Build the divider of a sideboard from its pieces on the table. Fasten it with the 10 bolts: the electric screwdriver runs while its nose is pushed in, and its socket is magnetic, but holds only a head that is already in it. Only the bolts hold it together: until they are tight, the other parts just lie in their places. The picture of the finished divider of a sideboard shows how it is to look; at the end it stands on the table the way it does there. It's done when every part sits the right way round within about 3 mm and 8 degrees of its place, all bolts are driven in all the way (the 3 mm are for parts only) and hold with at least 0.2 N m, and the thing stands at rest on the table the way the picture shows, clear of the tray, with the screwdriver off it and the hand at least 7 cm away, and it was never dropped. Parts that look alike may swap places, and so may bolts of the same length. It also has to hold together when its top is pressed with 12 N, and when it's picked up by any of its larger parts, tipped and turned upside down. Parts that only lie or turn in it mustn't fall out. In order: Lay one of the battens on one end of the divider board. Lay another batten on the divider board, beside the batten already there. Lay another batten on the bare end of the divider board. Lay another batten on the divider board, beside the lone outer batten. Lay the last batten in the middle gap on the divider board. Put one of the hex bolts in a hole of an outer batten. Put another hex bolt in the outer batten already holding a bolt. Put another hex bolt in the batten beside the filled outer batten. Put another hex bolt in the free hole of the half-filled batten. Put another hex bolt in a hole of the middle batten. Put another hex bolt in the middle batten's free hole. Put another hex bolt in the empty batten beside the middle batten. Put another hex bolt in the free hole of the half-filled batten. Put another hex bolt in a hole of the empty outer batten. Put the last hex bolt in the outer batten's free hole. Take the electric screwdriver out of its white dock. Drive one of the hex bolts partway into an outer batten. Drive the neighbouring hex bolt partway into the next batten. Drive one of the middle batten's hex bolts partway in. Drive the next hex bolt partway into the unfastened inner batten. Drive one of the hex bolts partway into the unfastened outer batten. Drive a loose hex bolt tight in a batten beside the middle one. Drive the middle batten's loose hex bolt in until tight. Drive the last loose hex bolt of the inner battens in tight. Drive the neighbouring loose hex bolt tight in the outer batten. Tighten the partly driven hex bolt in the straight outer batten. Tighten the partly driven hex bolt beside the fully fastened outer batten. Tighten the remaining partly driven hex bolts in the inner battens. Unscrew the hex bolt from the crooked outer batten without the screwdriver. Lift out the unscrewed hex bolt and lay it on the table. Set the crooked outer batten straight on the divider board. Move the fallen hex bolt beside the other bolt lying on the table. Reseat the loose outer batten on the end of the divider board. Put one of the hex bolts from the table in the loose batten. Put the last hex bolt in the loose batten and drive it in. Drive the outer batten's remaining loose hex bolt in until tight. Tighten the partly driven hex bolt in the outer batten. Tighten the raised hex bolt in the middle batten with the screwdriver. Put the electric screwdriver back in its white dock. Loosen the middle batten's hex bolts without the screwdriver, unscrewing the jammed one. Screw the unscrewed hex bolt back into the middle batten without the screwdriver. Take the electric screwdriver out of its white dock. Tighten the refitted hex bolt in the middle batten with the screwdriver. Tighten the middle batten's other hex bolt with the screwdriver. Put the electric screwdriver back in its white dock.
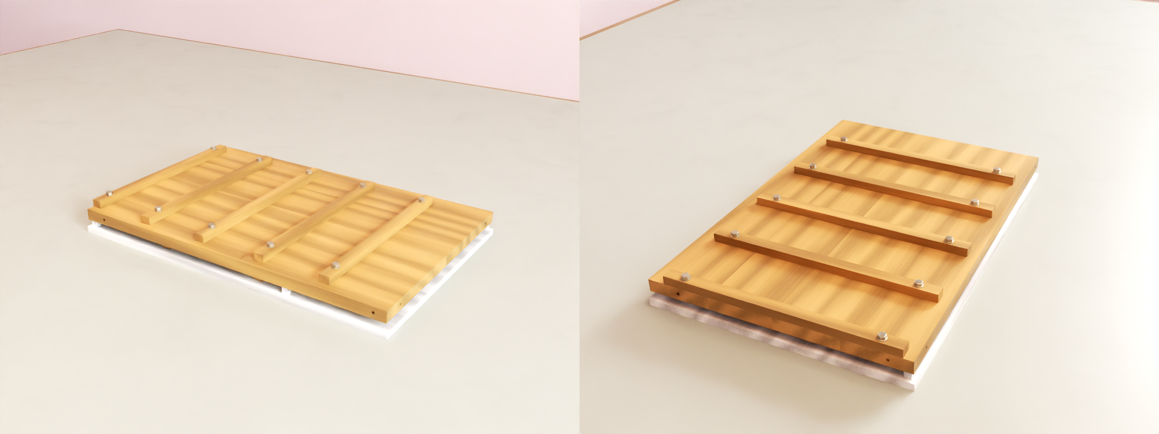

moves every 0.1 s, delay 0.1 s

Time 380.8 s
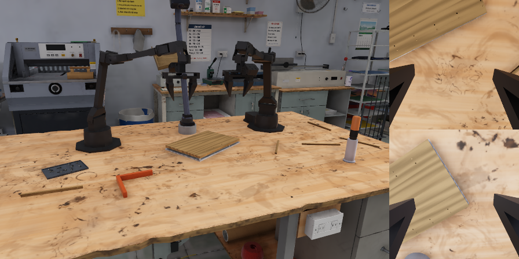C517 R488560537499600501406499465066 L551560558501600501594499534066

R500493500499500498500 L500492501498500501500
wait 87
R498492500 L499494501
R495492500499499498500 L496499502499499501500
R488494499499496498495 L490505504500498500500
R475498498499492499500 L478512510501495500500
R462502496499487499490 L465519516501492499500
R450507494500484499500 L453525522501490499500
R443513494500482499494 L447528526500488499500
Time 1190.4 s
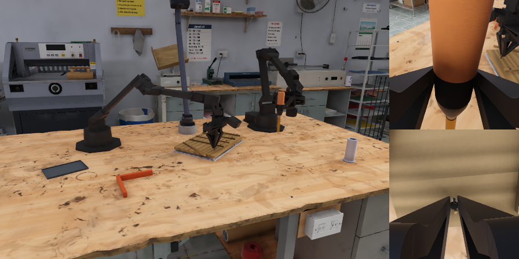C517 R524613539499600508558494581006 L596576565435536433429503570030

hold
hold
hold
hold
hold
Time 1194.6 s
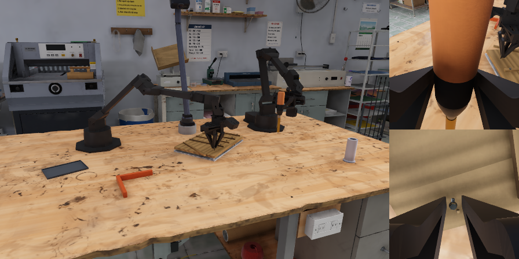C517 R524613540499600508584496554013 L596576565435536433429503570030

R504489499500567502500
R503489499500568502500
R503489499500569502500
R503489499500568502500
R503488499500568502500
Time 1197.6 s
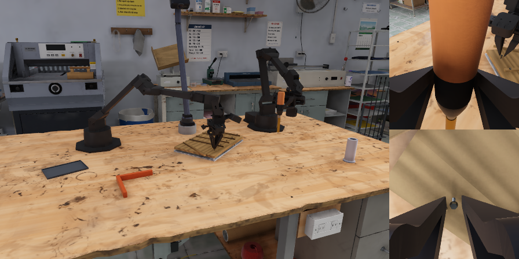C517 R524613540499600508482492598013 L596576565435536433429503570030

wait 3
R503491499499500498500
R502494499
R502497499499500499500
hold
R502497500500500499500
hold
R503492500500500498500
R504487499500500497500
R505484499499500496487
hold
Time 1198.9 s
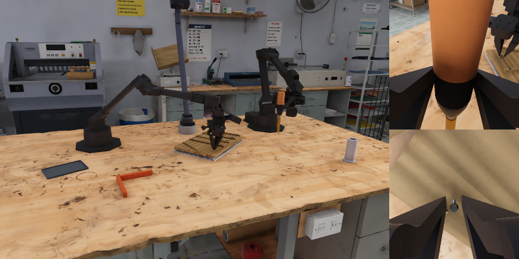C517 R524614539499600508482492598013 L596576565435536433429503570030

hold
hold
hold
hold
hold
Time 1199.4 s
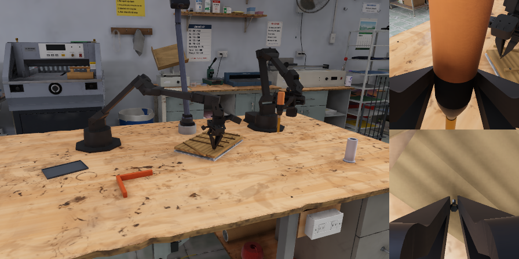C517 R524614540499600508482492598006 L596576565435536433429503570030

hold
hold
hold
hold
hold
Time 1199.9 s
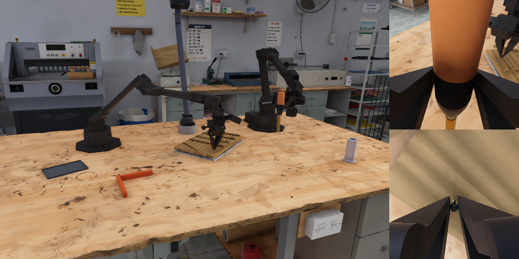C517 R524614540499600508482492598006 L596576565435536433429503570030

hold
R505483498
R505478498
R505473498499500495500
R506472498
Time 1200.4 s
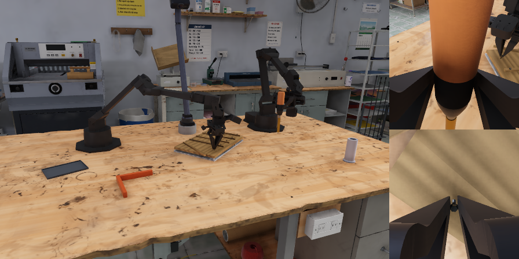C517 R524614540499600508482492598006 L596576565435536433429503570030

R506472498
hold
hold
hold
R506475498
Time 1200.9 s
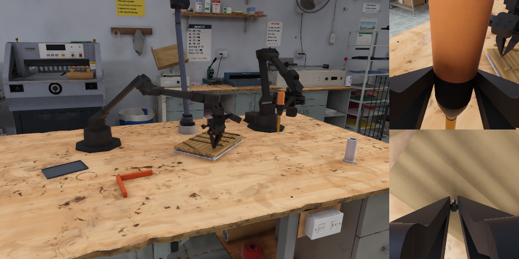C517 R524612540498600508482492598006 L596576565435536433429503570030

hold
hold
R506475498498497494500
R506475498498489494500
R506475498498477493500
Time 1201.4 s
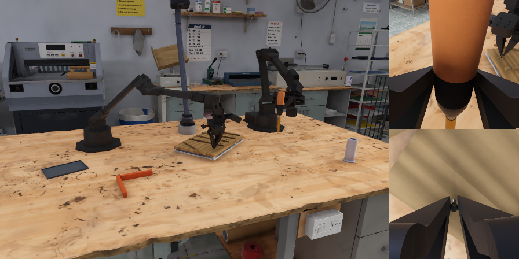C517 R524612540498600508482492598006 L596576565435536433429503570030

R506475498498463492500
R506475498498450491500
R506475498498440490500
R506475498498435490500
R506475498497433490500
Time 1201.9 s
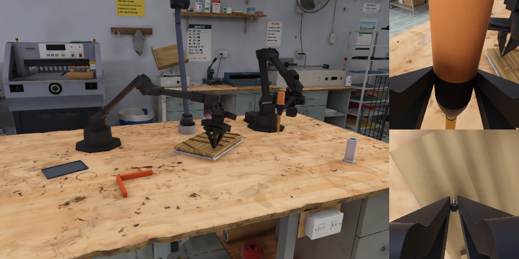C517 R524612540498600508433493574006 L596576565435536433429503570030

R506475498497432490500
R506475498497431490500
R506475498498431490500
R506475498498430489500
R506475498498431489500
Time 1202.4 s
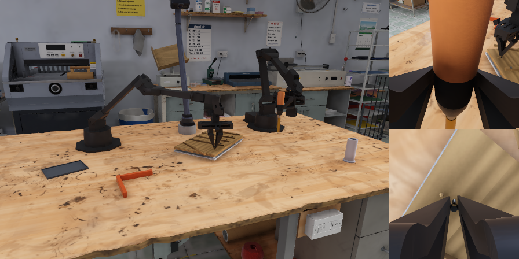C517 R524612540498600507402500482006 L596576565435536433429503570030

R506475498498431489500
R505474498498432490500
R505474498498432490500
R505474498498432490500
R505474498498432490500
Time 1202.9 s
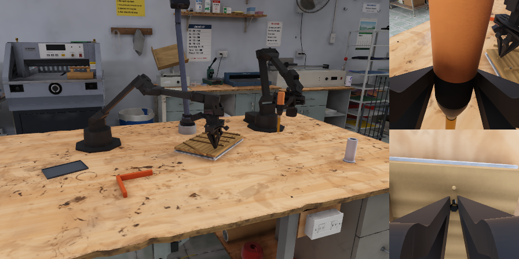C517 R524613540499600507465506407006 L596576565435536433429503570030

R505474498498431490500
R505474498498431490500
R505474499498431490500
R505474499498432490500
R505474499498432490500
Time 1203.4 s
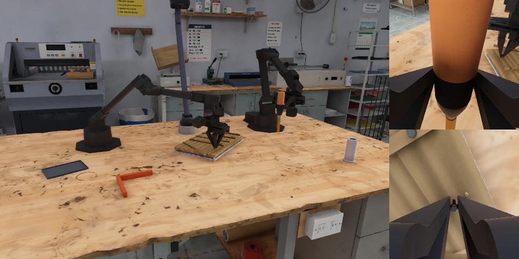C517 R524613539499600507562506422006 L596576565435536433429503570030

R505474499498431490500
R505474499498431490500
R505474499498431490500
R505474499498433490500
R505474499498437491500
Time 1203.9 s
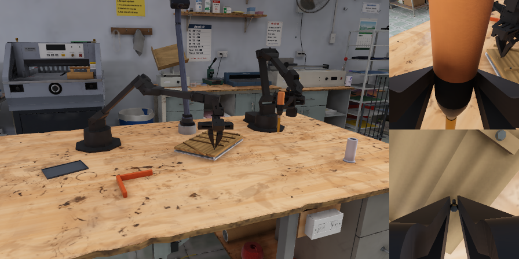C517 R524613539499600507599500512006 L596576565435536433429503570030

R505474499498445491500
R505474499499456492500
R506474499499469492500
R506474499499483493500
hold
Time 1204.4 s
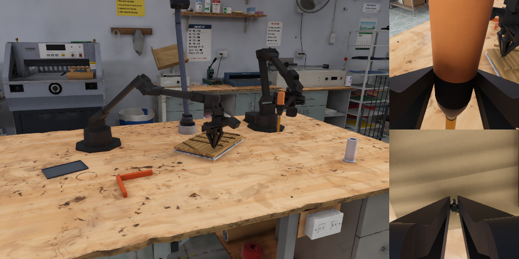C517 R524613539498600508561495579006 L596576565435536433429503570030

hold
R506474499499499494500
hold
hold
hold
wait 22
